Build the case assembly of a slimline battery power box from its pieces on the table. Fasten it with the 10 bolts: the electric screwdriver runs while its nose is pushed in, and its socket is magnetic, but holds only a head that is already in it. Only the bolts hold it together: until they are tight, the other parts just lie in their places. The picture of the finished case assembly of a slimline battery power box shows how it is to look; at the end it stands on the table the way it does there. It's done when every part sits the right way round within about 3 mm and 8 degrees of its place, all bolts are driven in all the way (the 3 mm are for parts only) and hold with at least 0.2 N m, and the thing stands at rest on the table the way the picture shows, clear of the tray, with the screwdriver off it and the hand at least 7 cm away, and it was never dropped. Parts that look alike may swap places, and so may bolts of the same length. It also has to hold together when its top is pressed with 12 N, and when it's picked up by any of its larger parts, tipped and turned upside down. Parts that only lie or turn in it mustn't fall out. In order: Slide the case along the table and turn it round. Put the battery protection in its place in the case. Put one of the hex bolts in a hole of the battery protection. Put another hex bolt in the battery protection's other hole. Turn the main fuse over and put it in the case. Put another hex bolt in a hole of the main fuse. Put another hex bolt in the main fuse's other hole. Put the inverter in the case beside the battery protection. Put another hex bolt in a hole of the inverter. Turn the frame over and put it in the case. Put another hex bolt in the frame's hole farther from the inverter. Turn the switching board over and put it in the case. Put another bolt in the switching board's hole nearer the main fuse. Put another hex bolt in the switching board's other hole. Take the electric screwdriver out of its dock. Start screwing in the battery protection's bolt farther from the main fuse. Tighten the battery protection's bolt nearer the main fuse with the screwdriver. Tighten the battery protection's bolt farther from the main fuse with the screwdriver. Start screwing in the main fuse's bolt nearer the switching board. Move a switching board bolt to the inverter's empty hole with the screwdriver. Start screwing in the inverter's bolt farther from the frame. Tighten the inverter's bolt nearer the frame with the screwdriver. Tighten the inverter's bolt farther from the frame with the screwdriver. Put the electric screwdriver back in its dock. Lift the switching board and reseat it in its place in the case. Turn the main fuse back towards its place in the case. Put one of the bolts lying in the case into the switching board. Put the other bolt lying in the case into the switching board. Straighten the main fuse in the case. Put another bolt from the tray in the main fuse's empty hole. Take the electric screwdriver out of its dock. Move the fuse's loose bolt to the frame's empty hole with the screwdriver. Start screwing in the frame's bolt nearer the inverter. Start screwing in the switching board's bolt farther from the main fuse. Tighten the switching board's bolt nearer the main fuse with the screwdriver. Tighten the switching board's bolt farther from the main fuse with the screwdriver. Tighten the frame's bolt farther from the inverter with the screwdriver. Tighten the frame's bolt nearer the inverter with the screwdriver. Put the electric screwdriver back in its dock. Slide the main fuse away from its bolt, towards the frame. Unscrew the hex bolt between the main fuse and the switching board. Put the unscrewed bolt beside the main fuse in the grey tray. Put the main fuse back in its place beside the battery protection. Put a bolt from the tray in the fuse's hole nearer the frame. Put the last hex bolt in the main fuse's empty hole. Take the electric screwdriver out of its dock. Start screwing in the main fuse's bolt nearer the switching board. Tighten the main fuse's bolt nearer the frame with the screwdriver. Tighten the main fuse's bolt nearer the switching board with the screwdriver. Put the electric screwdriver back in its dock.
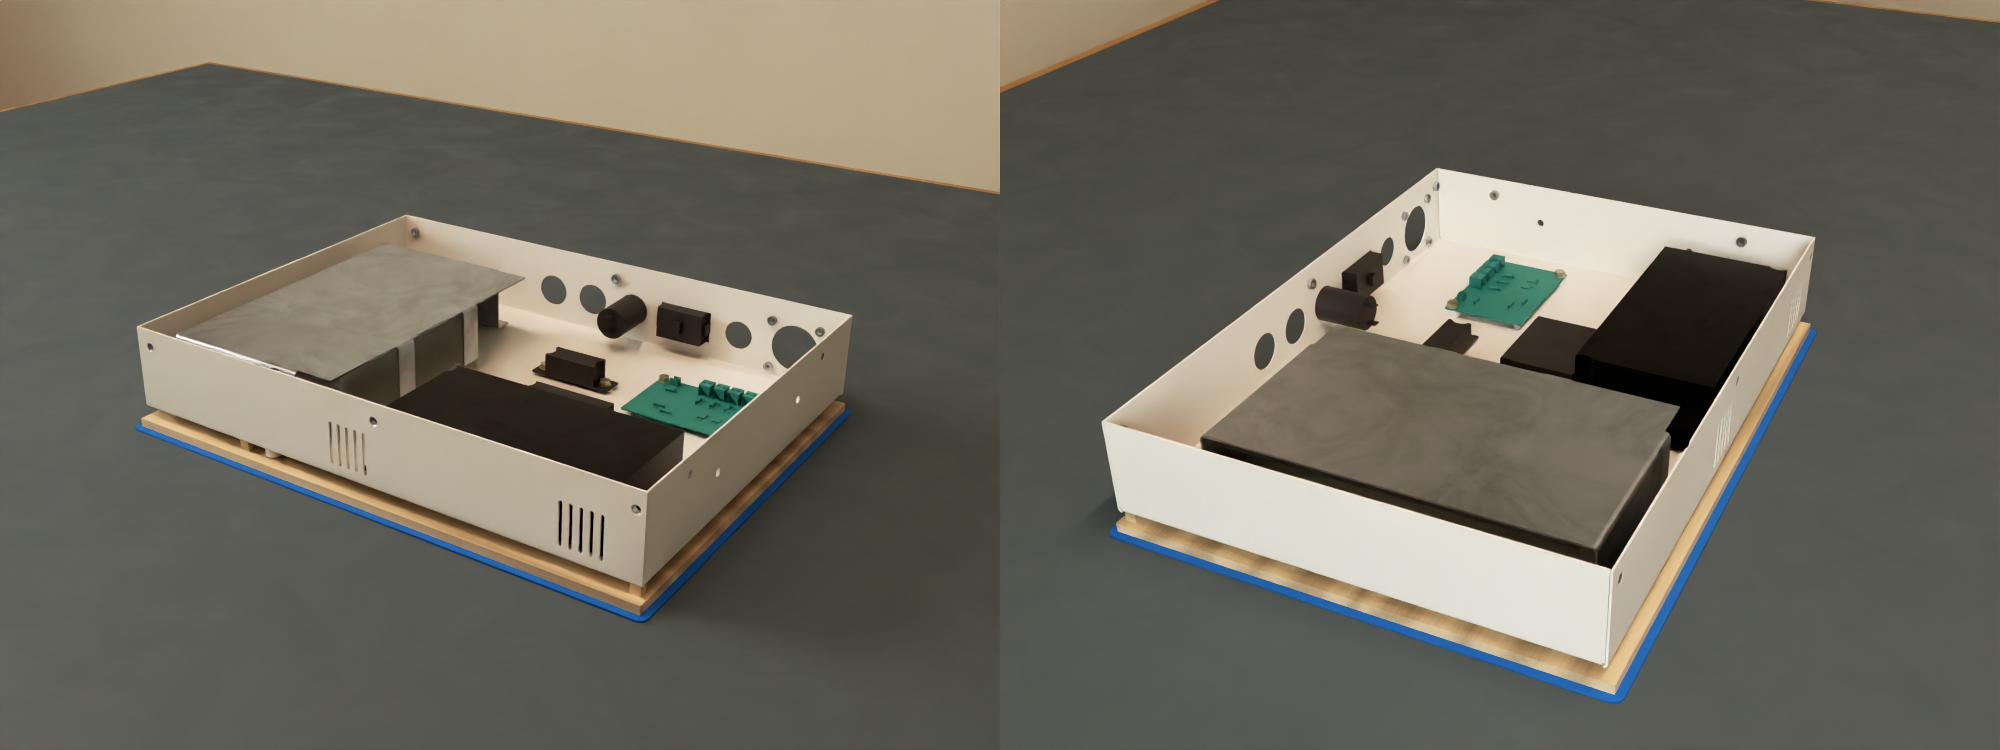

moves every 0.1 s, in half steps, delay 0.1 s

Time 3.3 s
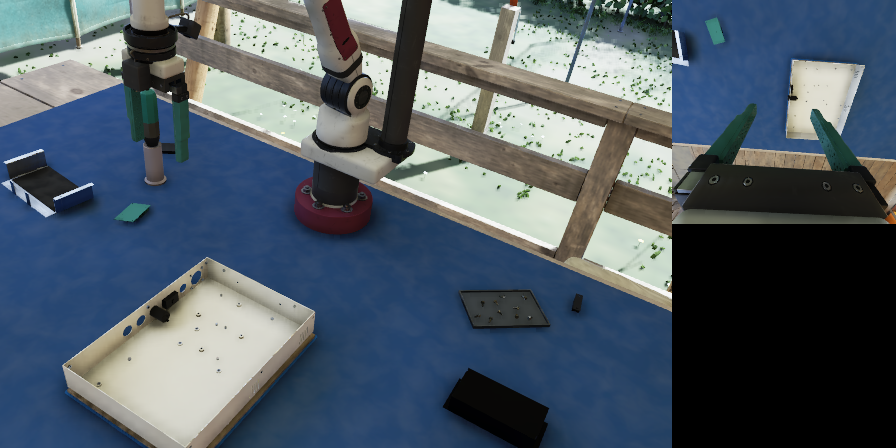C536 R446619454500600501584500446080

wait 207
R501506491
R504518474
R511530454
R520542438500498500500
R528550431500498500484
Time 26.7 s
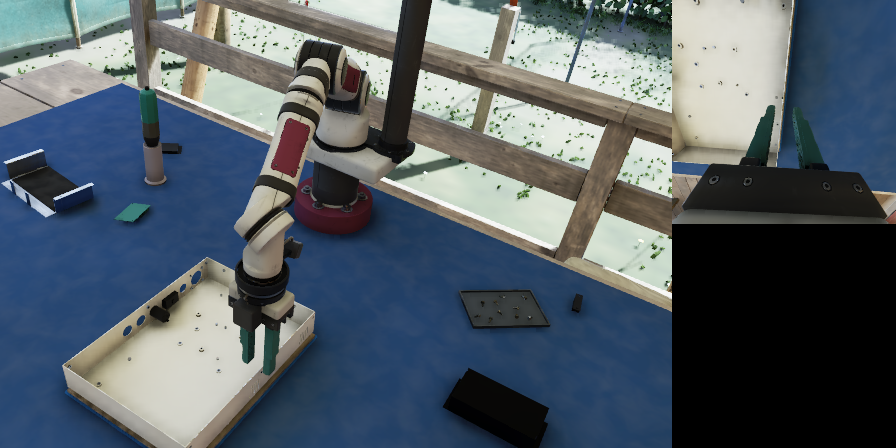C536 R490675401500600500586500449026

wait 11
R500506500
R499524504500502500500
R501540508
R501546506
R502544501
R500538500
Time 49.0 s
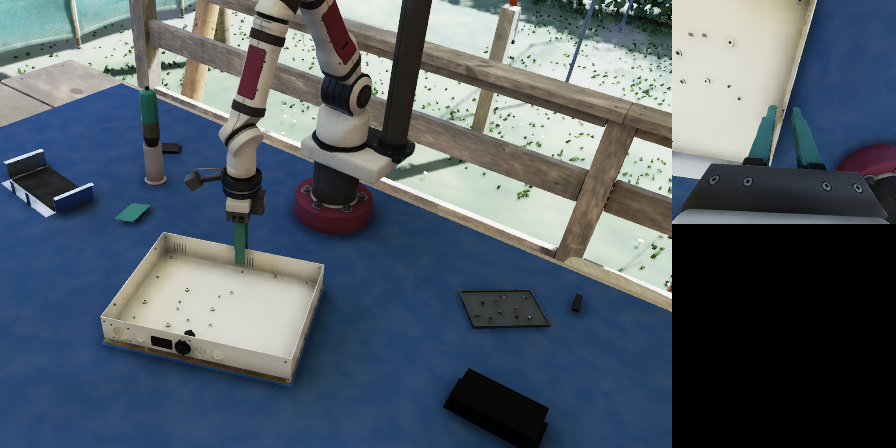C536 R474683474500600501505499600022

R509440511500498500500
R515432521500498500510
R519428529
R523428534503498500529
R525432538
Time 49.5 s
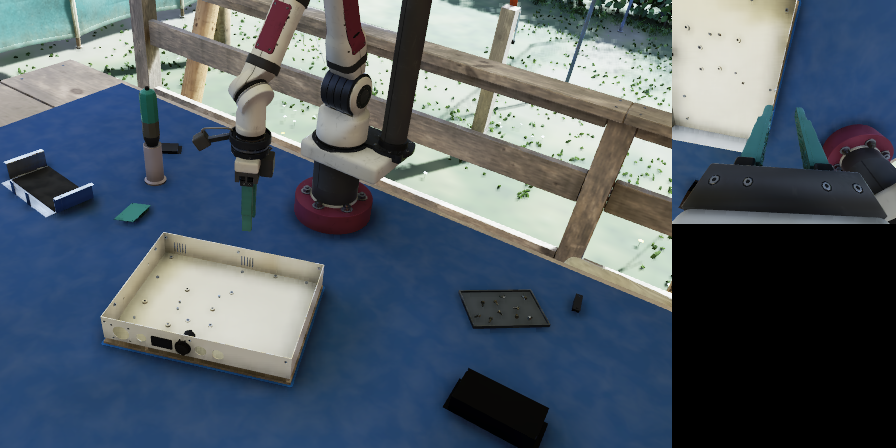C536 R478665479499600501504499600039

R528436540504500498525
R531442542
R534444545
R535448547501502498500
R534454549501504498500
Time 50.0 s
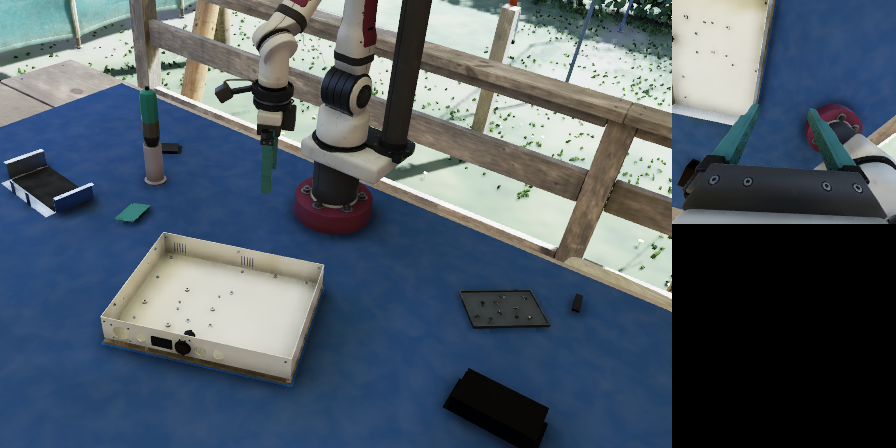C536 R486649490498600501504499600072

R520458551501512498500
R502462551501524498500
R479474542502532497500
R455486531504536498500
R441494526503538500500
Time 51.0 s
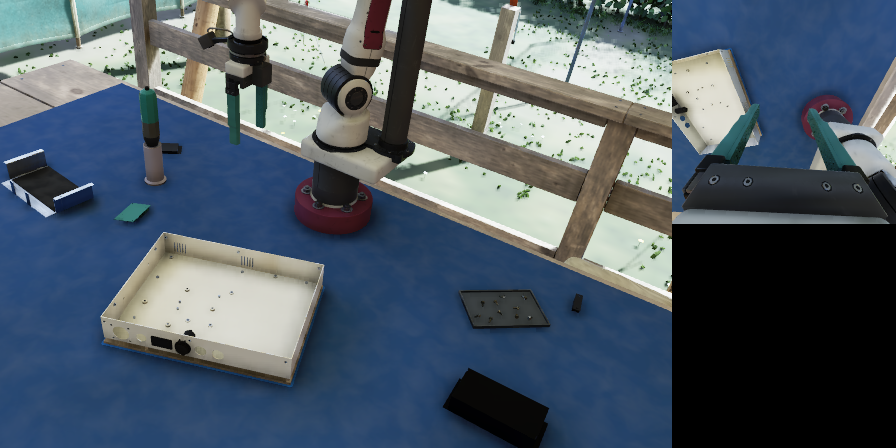C536 R473639509501600501548498588072

hold
hold
hold
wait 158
R499500502500502500500
hold
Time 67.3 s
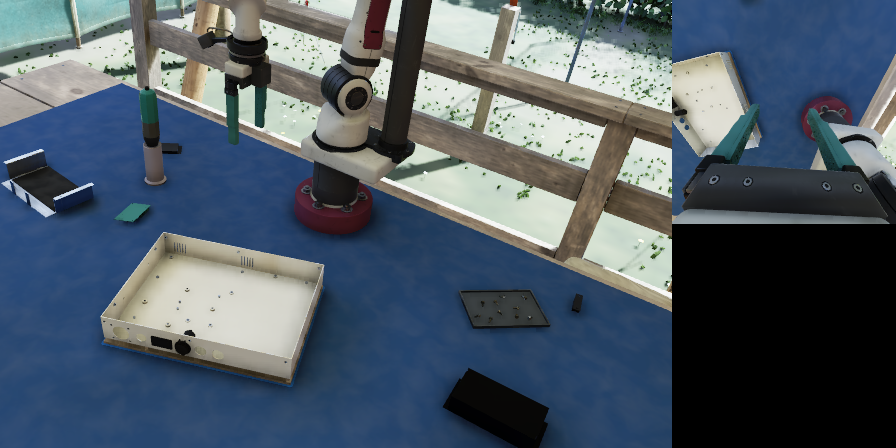C536 R473639509500600502548498588072

hold
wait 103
R500500500500500500490
R483500493
R463500483
R440496476500506500500
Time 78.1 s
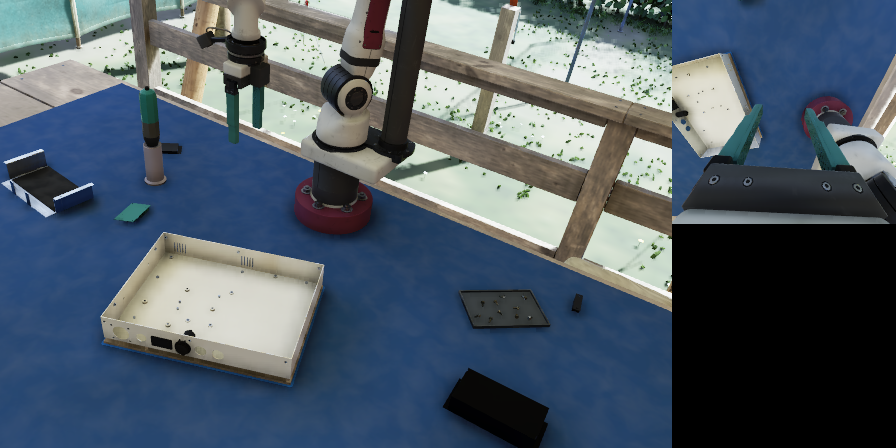C536 R471639508500600502549498587062

R420490474500514500500
R405486481500522500500
R398486490502530501500
R397488502504538501500
R397490512504542501500
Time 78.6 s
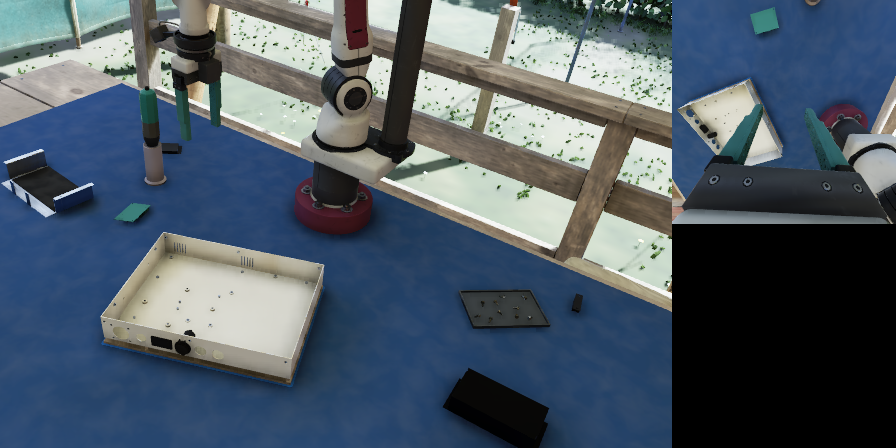C536 R450636503502600503562496578062

R397494519503544502500
R396498524503544502500
R398502532505546504500
R400508539505548504500
R405516545503548502500
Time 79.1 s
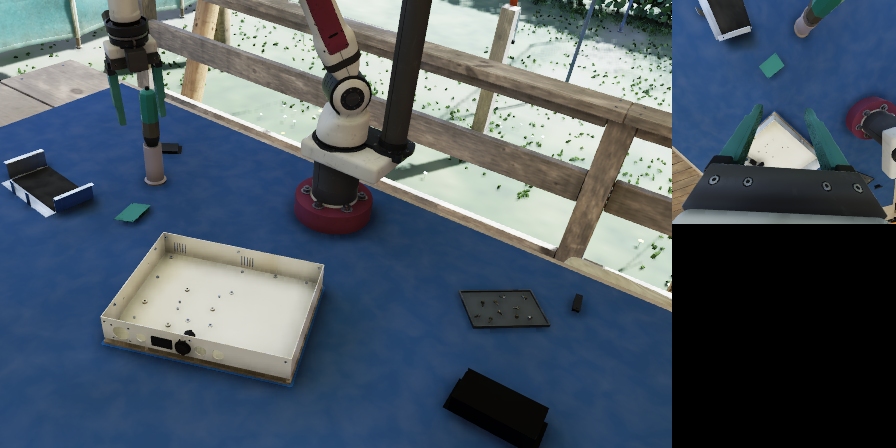C536 R422635509505600505588493547062

R410520553504548501500
R415524559506550502500
R422530567505550504500
R436538575505552504500
R451546581506554502500
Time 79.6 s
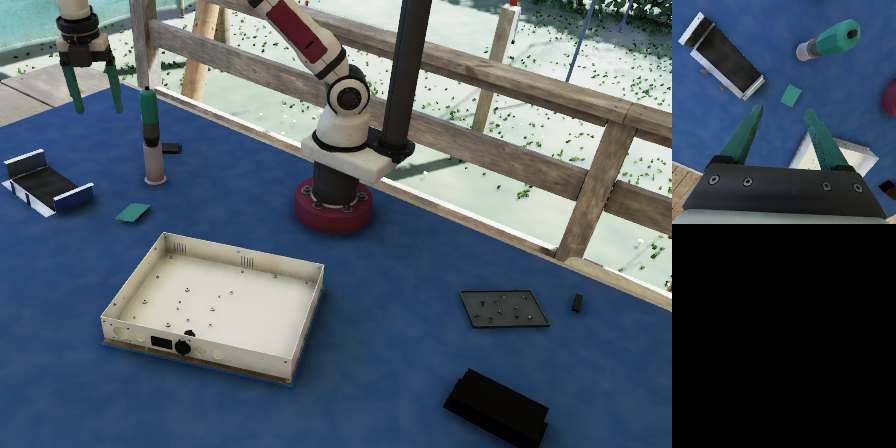C536 R399641523508599506600492503062

R469552586506556502500
R488556588507554500500
R504558587507554500500
R516558586507554500500
R526556583508552499500
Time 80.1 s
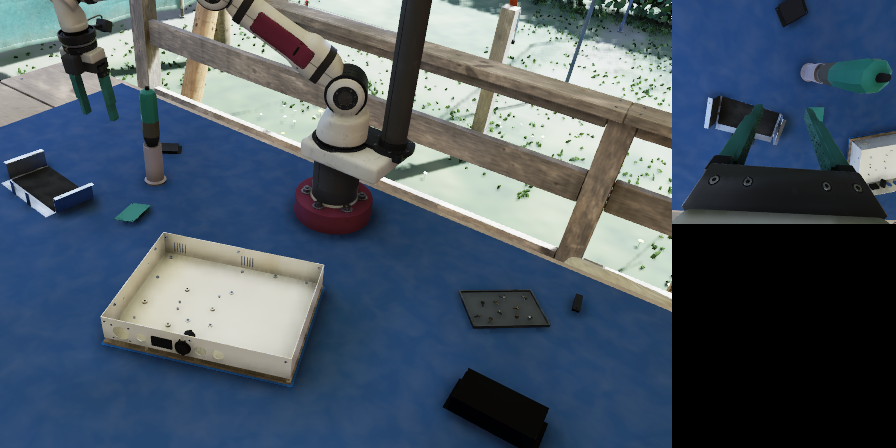C536 R393655545512599506588492454062

R533556581508552499500
R538556577508554499500
R541556577508556499500
R545556575508556499500
R548556570506554499500
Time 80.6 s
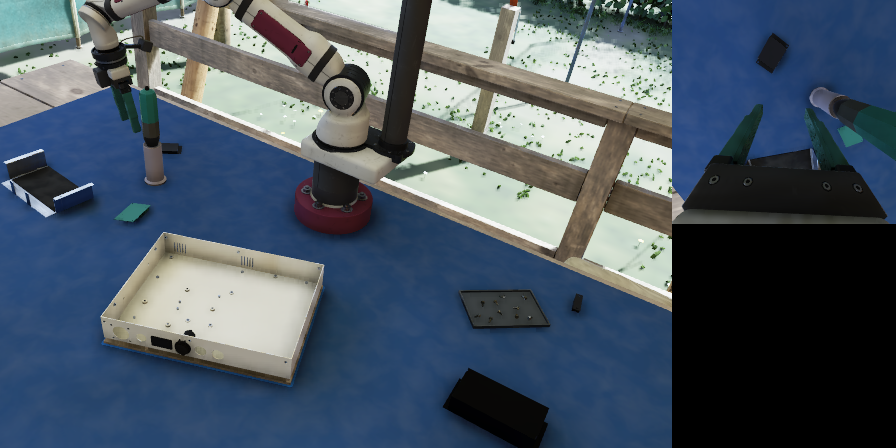C536 R402671567516599505555496416062

R545550560506548499500
R541542549506542499500
R531534532506530499500
R520528517503514500500
R510518507501506498500
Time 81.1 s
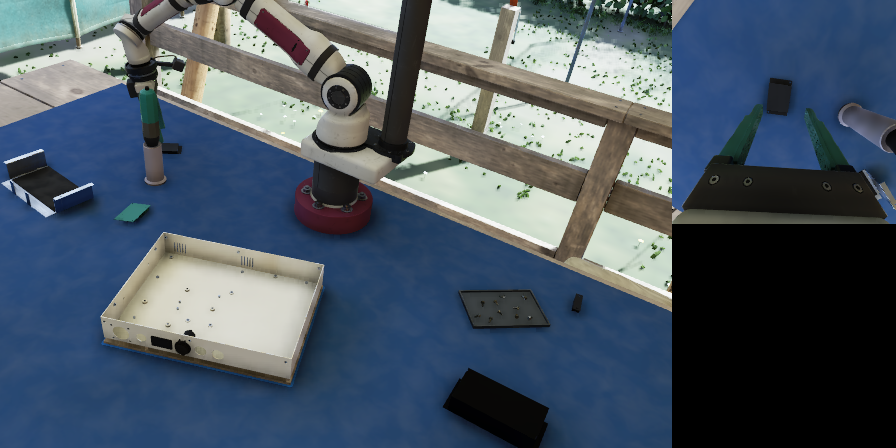C536 R414683581518598503516500401062

R503508502
hold
hold
hold
hold
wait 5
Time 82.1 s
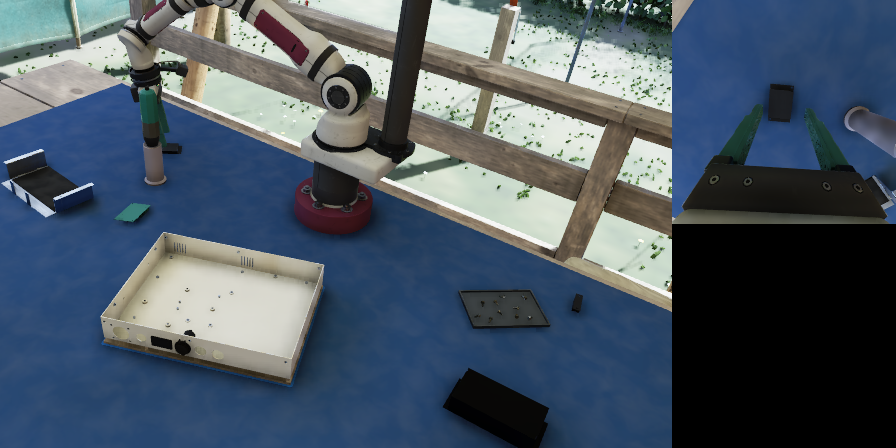C536 R415686582518598503513500401062

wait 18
R502502501
R504516505
R506528509500498503500
R505528506
R505522504500500500500
R503512502
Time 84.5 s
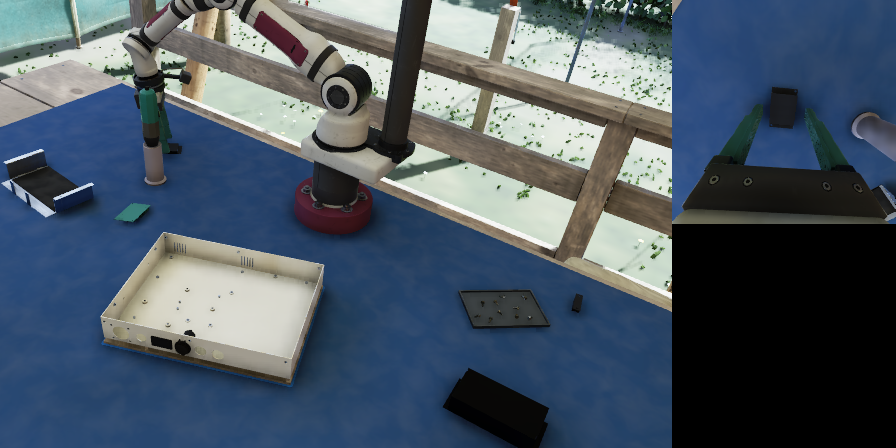C536 R416691583517598503514500401062

R502504501
hold
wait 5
R500502500
R500504500
R500504500
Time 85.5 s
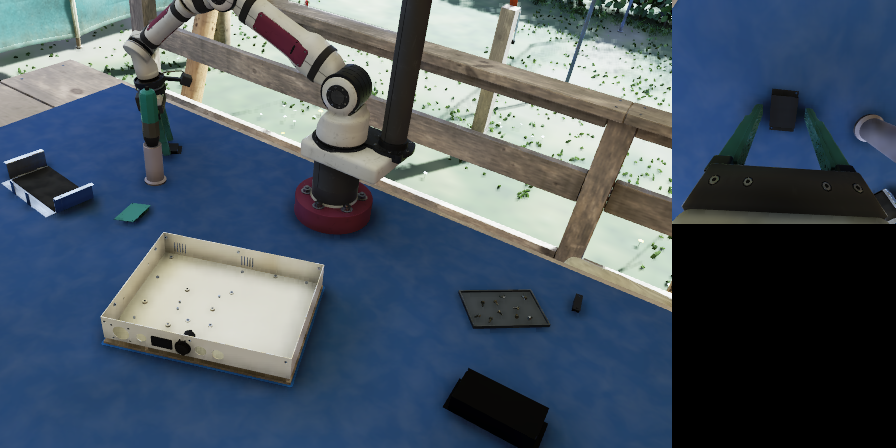C536 R416692584518598503514500401062

R502504501
R502504501
R500504500
R500504500
R500504500
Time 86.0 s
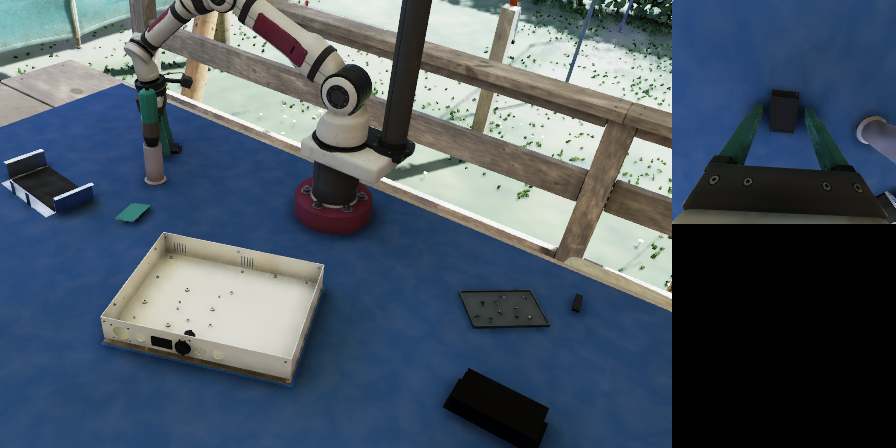C536 R417693584518598503514500401062

R500504500
R498504499
R500500500
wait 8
R500500500500500500460
R498500499500500500460
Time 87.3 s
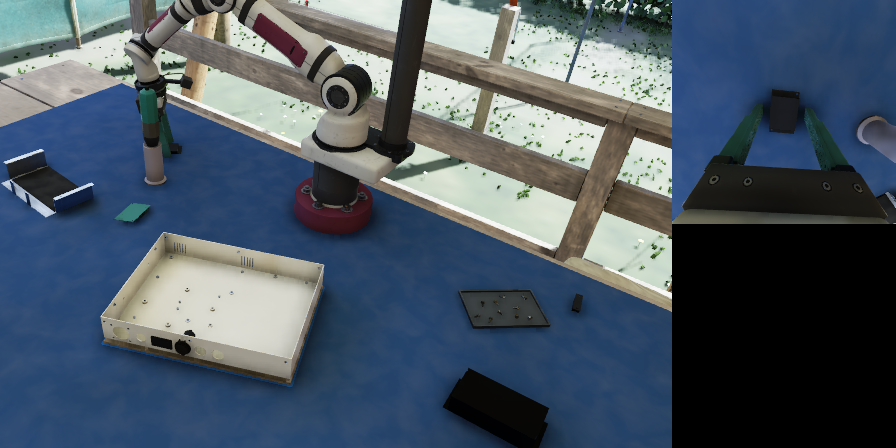C536 R417694584518598503514500401061

R500500500500500500460
R500500500500500500460
R500500500500500500490
R500500500500500500490
R500500500500500500490
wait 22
R500494500
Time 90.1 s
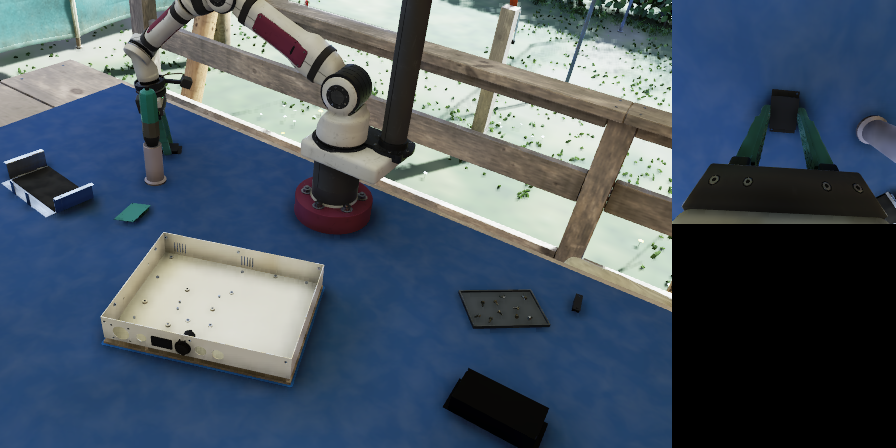C536 R416694584518598503514500401038

R500478500
R504462498
R516460495
R531464488
R546468481
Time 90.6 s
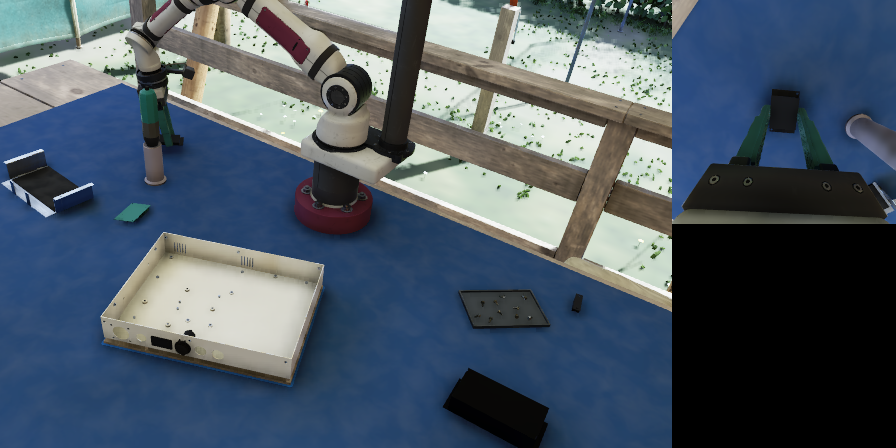C536 R419686583517598503514501401038

R556472477
R563478471500500497500
R565484468
R569484463
R567484452498502499500
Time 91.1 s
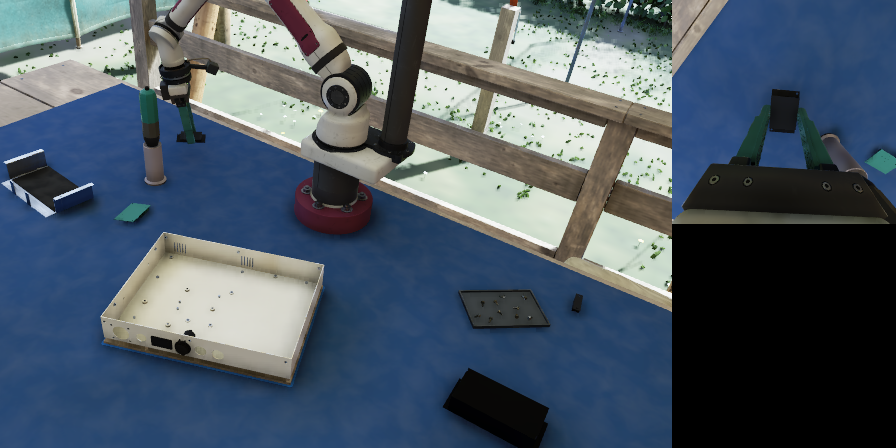C536 R434680576517599503514501401038

R555486434498504499500
R540488418498504499500
R518492407497506500500
R500494401498508503500
R495496395496508502500
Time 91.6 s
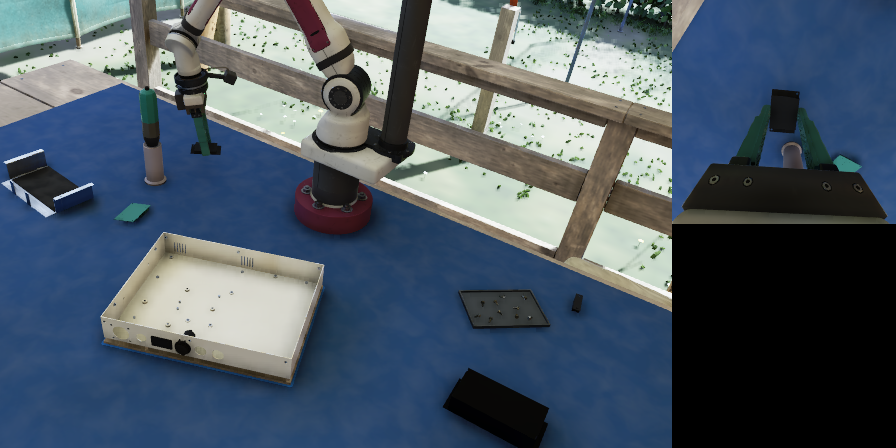C536 R445677556516599503510502401038

R497498392496508502500
R503496394496510502500
R509496395494510501500
R514496396494510501500
R521496396494510501500
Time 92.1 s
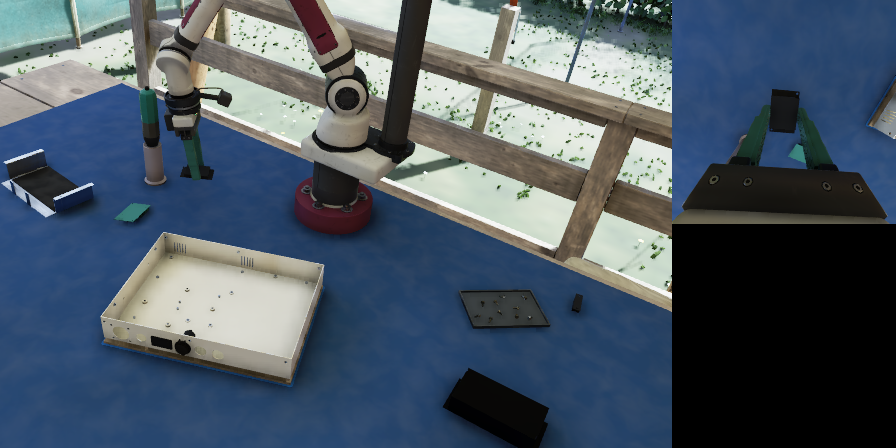C536 R445676528514599502502501400038

R528496400496510499500
R537498401496510499500
R545496407496510499500
R553496410495510496500
R558496414495510496500
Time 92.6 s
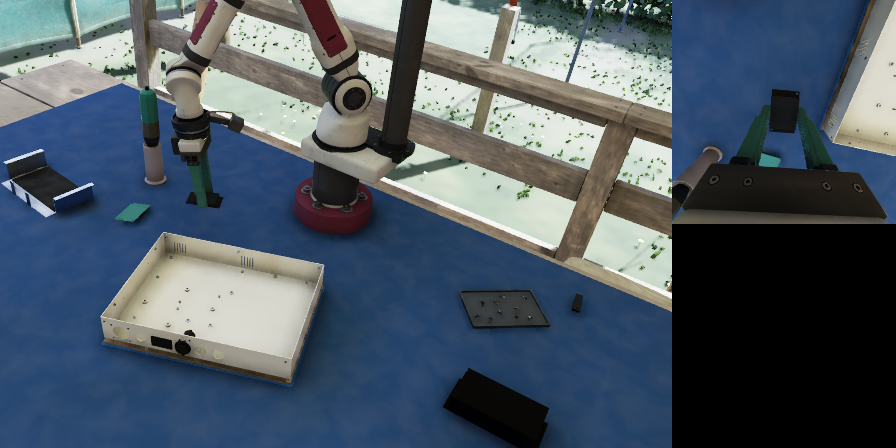C536 R455675502513599500494500400038

R566498417495510496500
R572498421496510495500
R572498424497510493500
R562500421497510493500
R543504420497510493500
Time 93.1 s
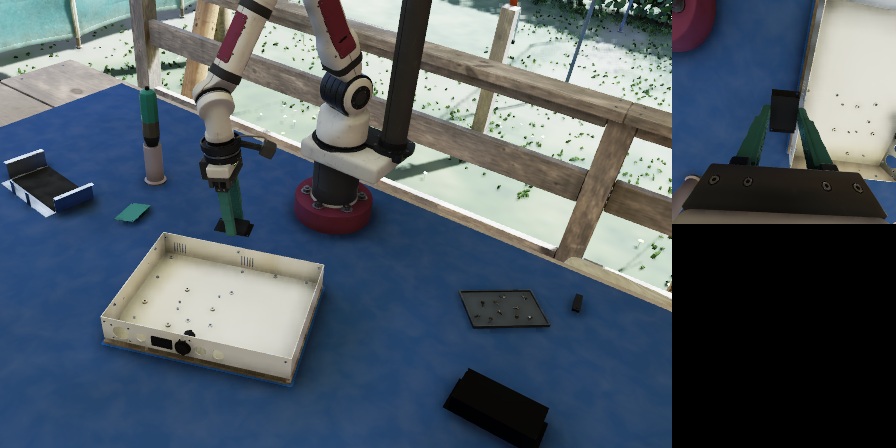C536 R472674481514599498485500401038

R508506421
R476508424497504498500
R457514427
R448520432
R447524437
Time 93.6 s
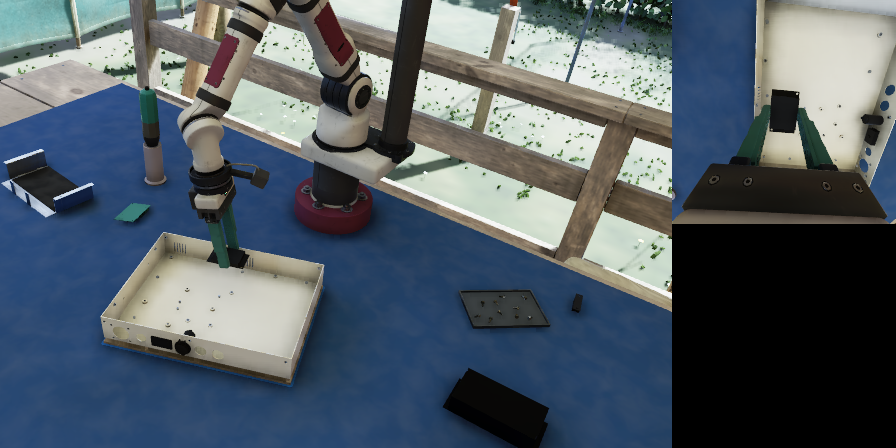C536 R469677461517598497481501402038

R453528446
R463532459
R474534474
R488528486
R496520495
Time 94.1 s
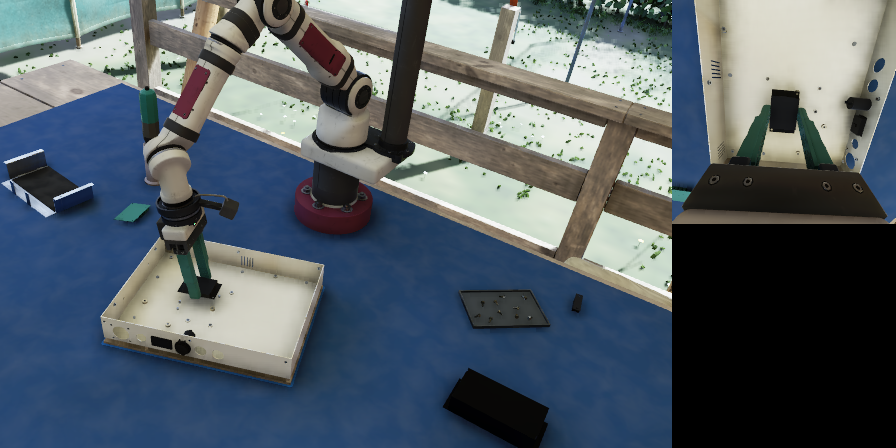C536 R460685450517598497481500402038

R500510500
hold
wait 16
R498502499
R498506499
R500508500
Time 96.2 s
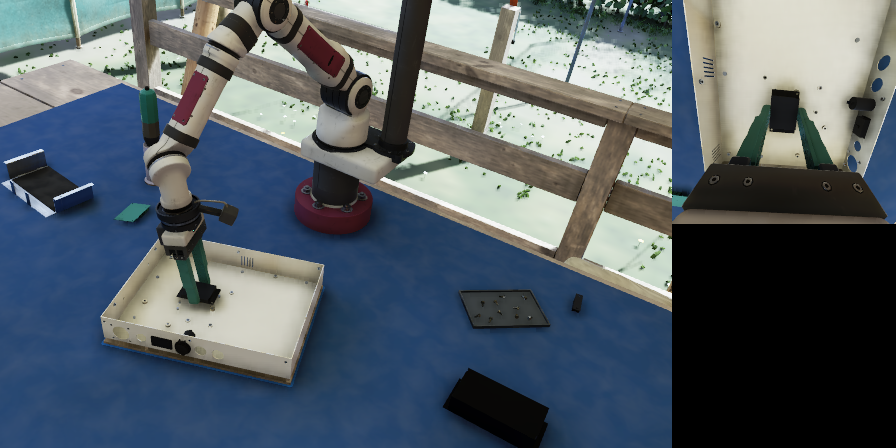C536 R460687450517599496480500402038

R501508498
R501506498
R500504500
R500504503
R500506503
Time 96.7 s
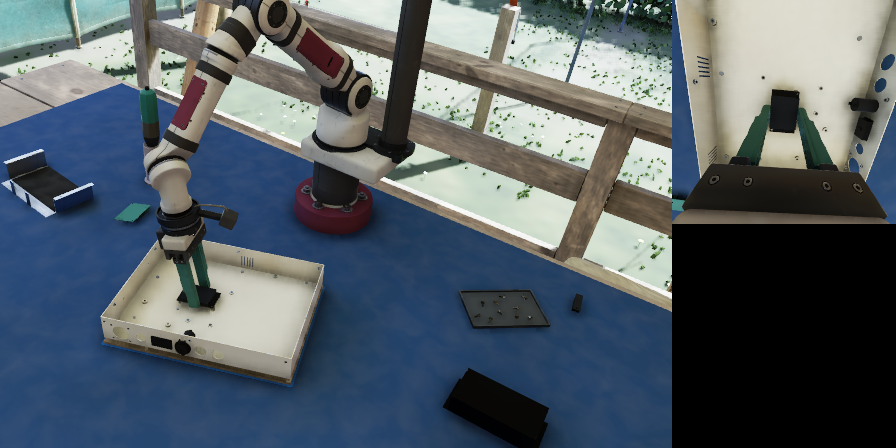C536 R460688449517599496480500402038

R500506500
hold
R498504499
hold
R500500500
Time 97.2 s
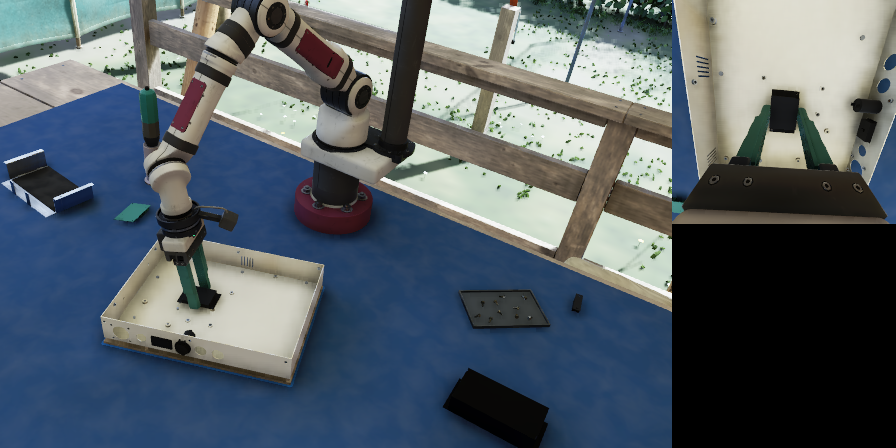C536 R460689450517598496481500402038

hold
R500500500
hold
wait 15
R500500500500500500514
R500500500500500500508
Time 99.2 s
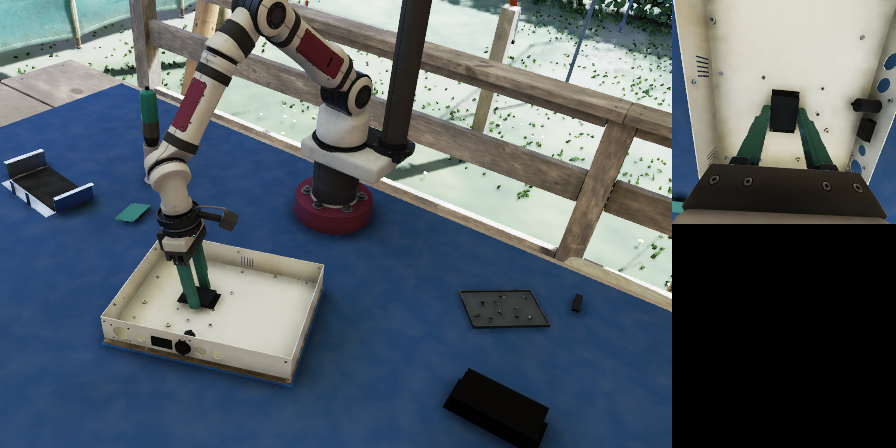C536 R460689450517599496480500402038

hold
hold
hold
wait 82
R500496500
R498480499
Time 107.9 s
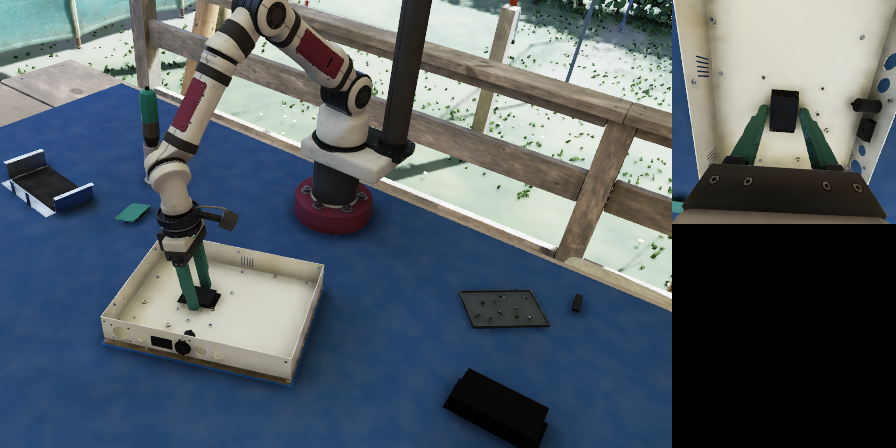C536 R460689450517599496480500402046

R504468495502498501500
R518468486503492502500
R535468476504484505500
R552466466503474507500
R564464460503468510505
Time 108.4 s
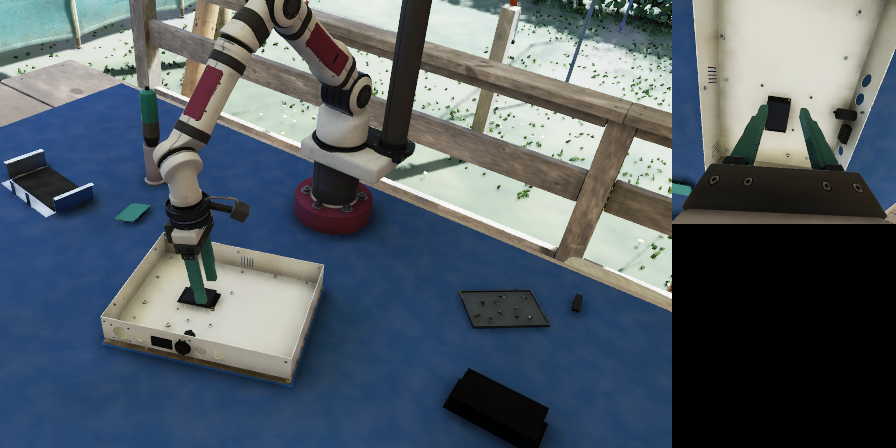C536 R465681446514599499489501401046

R571464457503466512500
R575466458501464513512
R575472461501464513500
R577478462499466512500
R580486462497466510500
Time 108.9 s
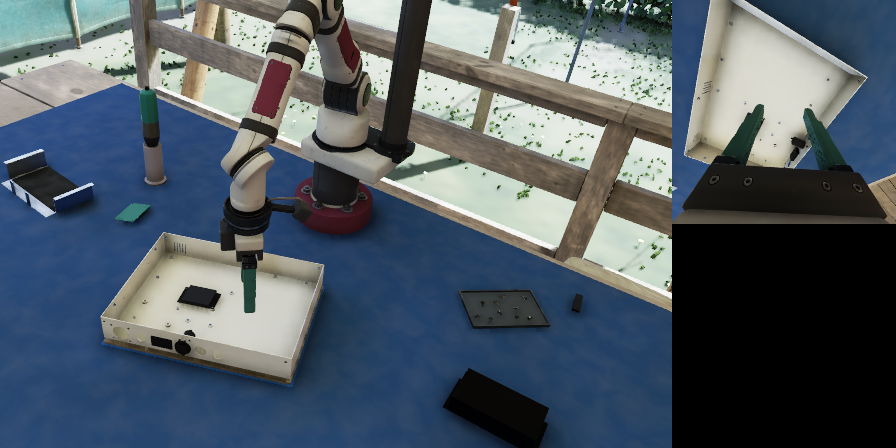C536 R484672435500600504521504402058

R584494462497464510500
R587498465496464509500
R592500468494464508505
R595502475494464508500
R599502480494464508500
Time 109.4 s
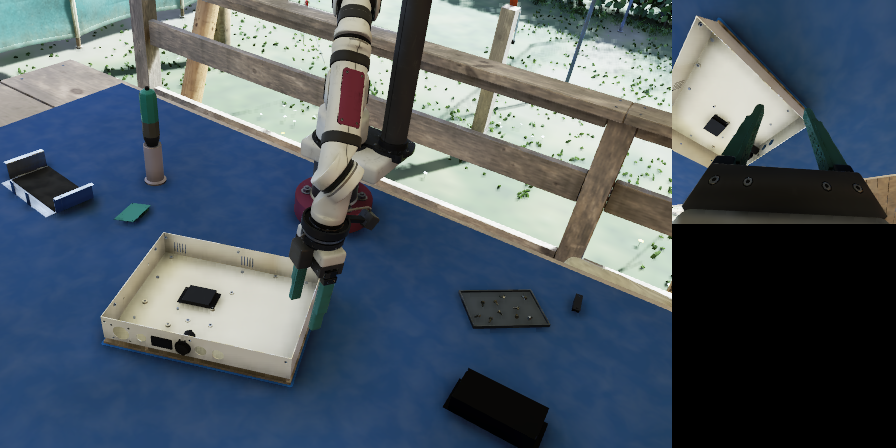C536 R508671425489599499552505415058

R601500484493464507500
R603502488491464506497
R604504494492462504500
R607504499492462504500
R609504503490464503507
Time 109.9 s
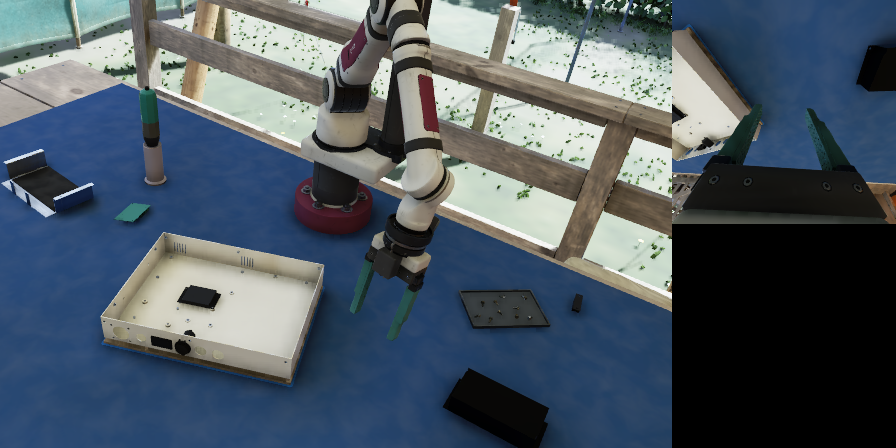C536 R535671422483598487577505437060

R606504508492464501500
R602508512492466501500
R603514515492466501500
R602522522492466501500
R602528530491466499500
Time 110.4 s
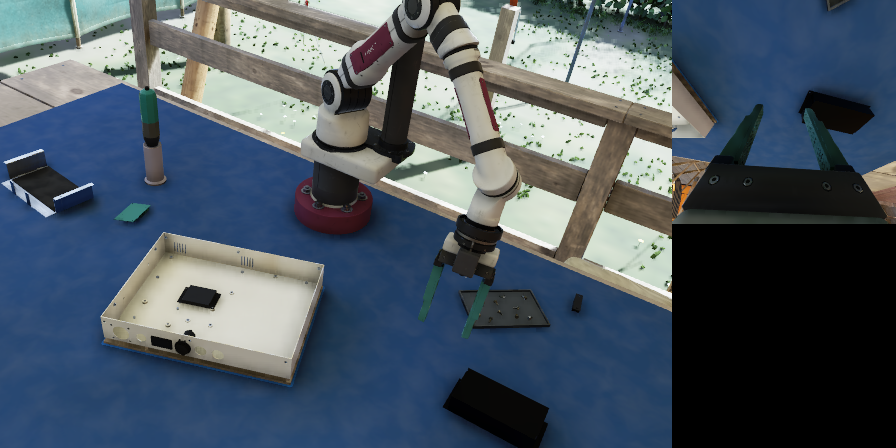C536 R564673425486595473593504464060

R599532535492468497500
R595532539494468498500
R591532544495468496500
R585532547496472495500
R570530543498476496500
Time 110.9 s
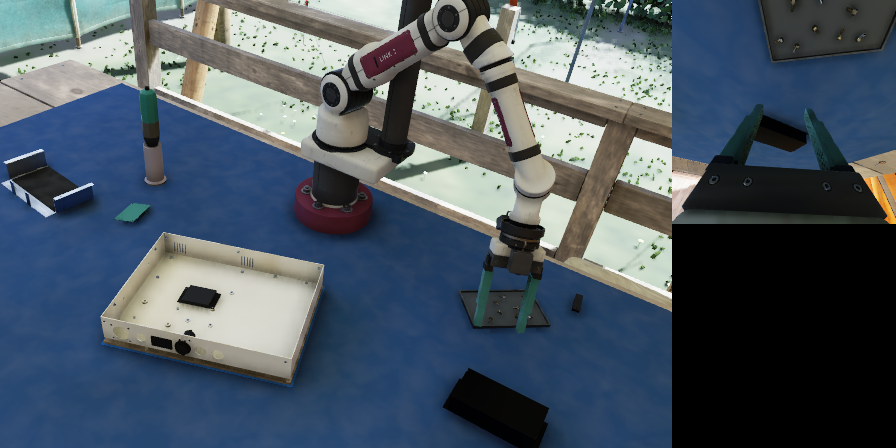C536 R589681435495593464600502493060

R550526536498480496500
R528526523500488497500
R513522509
R503514502
hold
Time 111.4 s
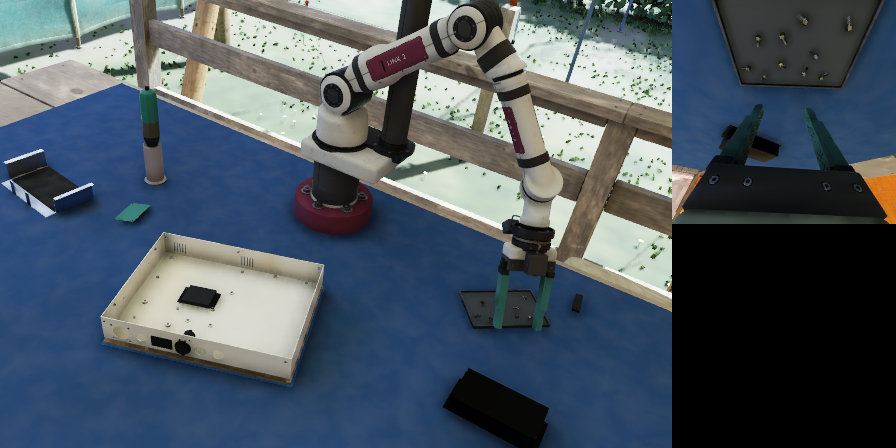C536 R599687442501593462600501504060

hold
hold
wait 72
R490496500502504501500
R468492496506514505500
R447488501514526508503
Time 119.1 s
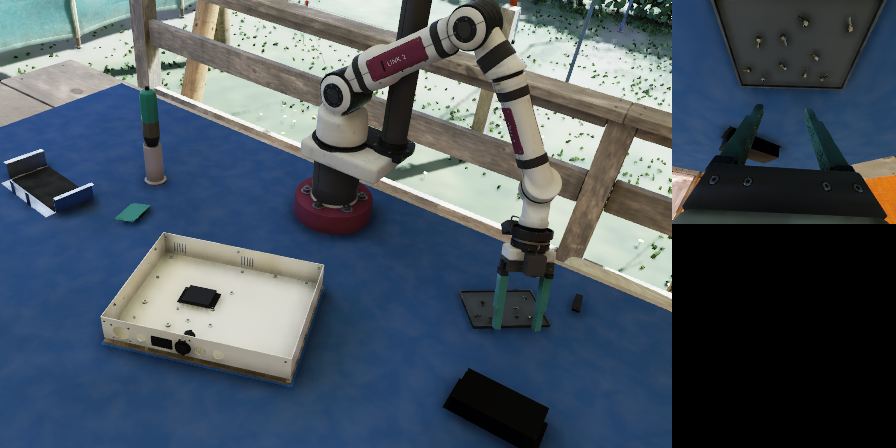C536 R598687442500593463600501503060

R433484513526538509500
R433486531536542509486
R448492548544542505500
R468500558547542497463
R485506558549540491500
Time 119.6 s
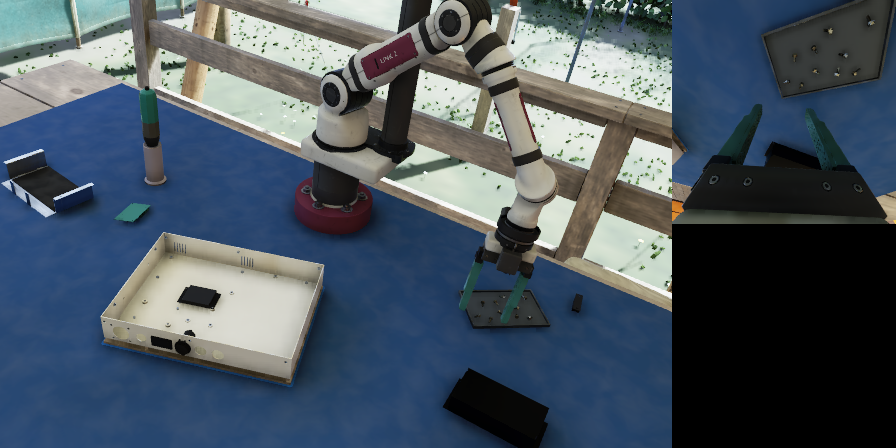C536 R583684447487599490596510472061

R502508556548538485478
R517504552547538480500
R533498544546536474500
R545490533544536470500
R554488522540534465500
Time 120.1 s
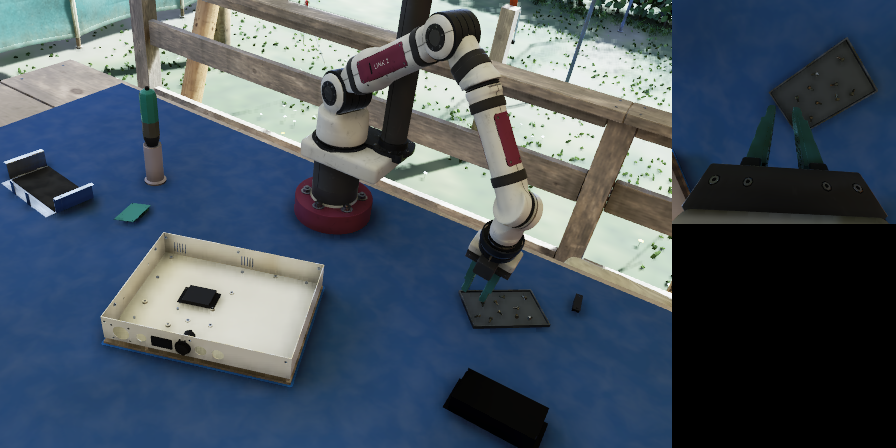C536 R584685461506594534583515446024

R560490506537534460500
R563496489530534455500
R562502473523534455500
R555506461519532457500
R545506456513530462500
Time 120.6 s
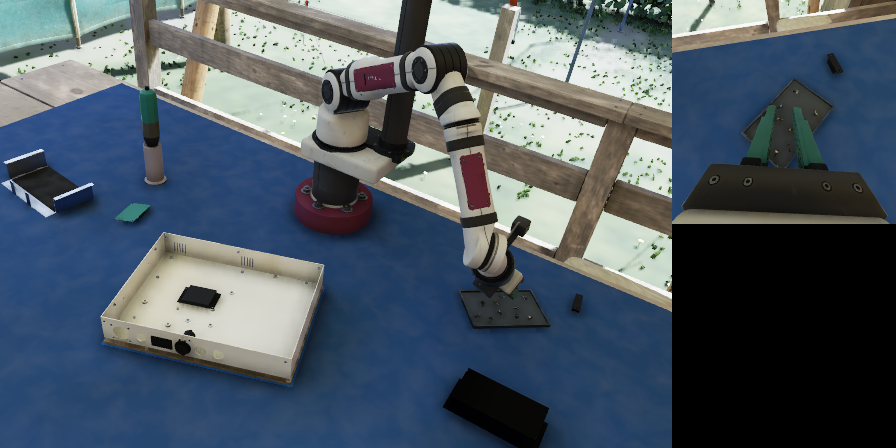C536 R600683462549570552567508426024

R531510461507526470500
R516516475503516482500
R507518487501508491500
hold
hold
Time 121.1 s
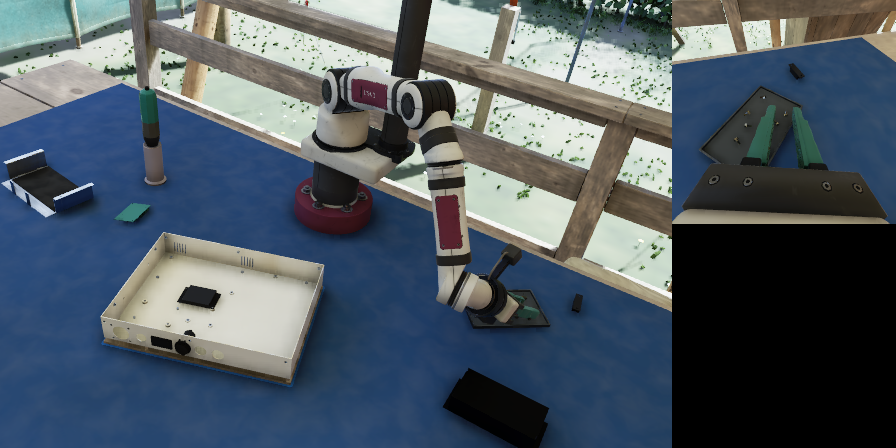C536 R607686454571553546554500416024

hold
hold
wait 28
R500500500500500500487
R503502500
R506504499
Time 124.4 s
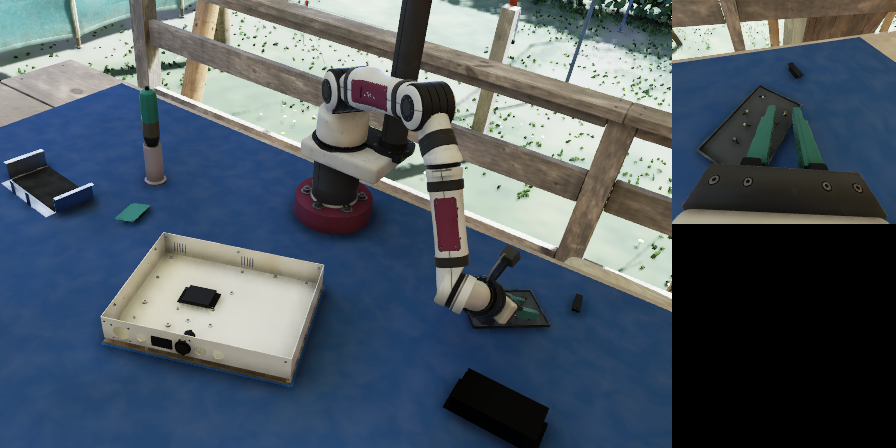C536 R607687454572553545553500415020

R507508500
R509510501
R508510503
R506510502
R503510502
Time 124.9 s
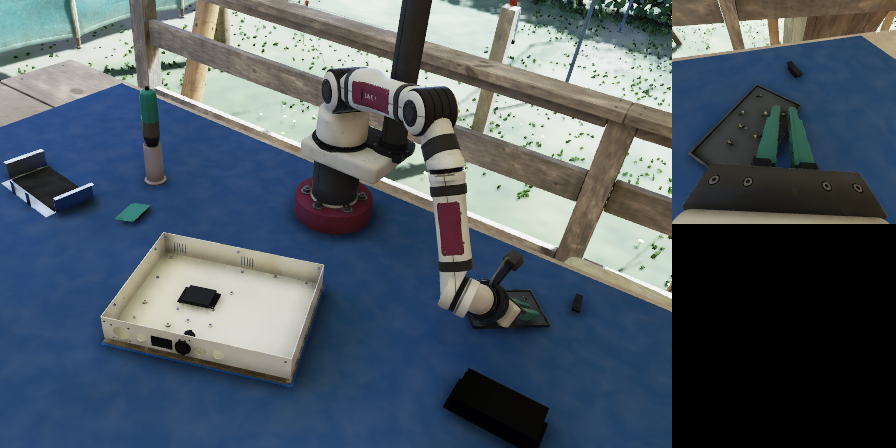C536 R609689454572553545553500415011

R503510502
R505510504499500502500
R504508501
R500500500500500500500
hold
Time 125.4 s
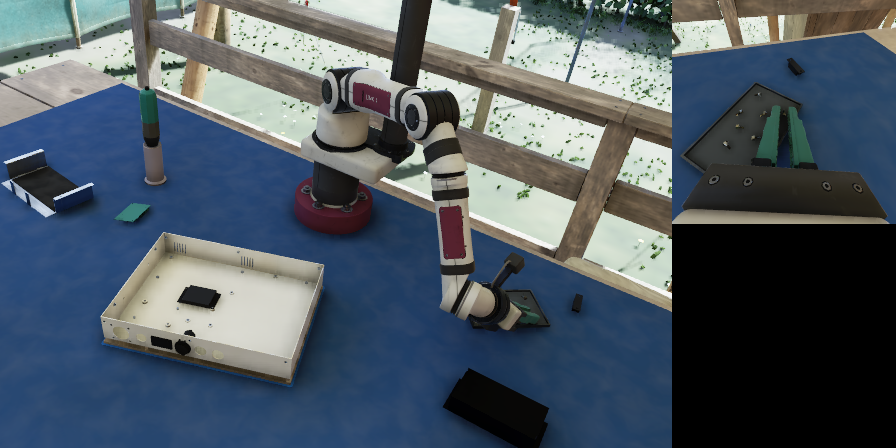C536 R610691454572553545554500416011

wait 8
R496494499
R492488497
R489482495
R490480493
R494486495
